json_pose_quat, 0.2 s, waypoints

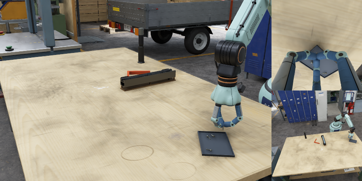R 507 168 34, 1 1 -100, 30 95 1, 0, tips 0 -8 132, 8 4 132, -7 4 132. Base. Camera 1168 827 489, -42 -84 -34, -89 45 -1
{"arm": {"position": [0.507, 0.168, 0.034], "rotation": [0.002, 0.153, 0.988, 0.005], "gripper": 0.000, "thumb": [0.000, -0.008, 0.132], "index": [0.008, 0.004, 0.132], "middle": [-0.007, 0.004, 0.132]}, "base": [0.000, 0.000, 0.000]}

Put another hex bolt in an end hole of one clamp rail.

{"arm": {"position": [0.506, 0.164, 0.034], "rotation": [0.002, 0.166, 0.986, 0.005], "thumb": [0.000, -0.006, 0.131], "index": [0.005, 0.002, 0.129], "middle": [-0.006, 0.004, 0.132]}}
